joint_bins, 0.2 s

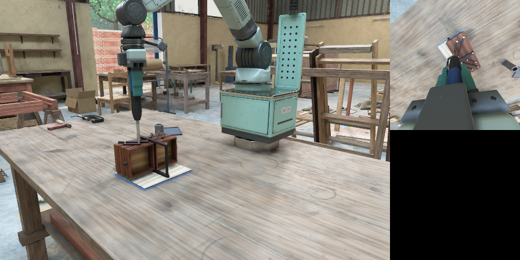R joints -5 39 -16 84 11 59 5, 547 -79 281, 0 0 -100, -32 -95 -1, 31. Camera 1030 668 389, -68 -69 -26, -71 70 -1

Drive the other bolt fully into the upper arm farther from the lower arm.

128 127 128 127 128 130 128 1
